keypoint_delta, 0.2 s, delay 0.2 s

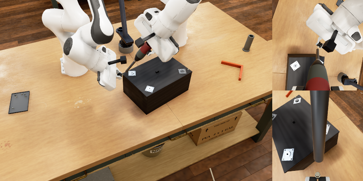R -76 763 855, 67 72 18, 4 22 -98, 2. L 41 581 816, -49 86 16, -59 -46 66, 36. Camera 998, 0 71 70, 100 0 0

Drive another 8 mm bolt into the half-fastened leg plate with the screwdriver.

R500500500499499504500501496 L498502501522516477480483524
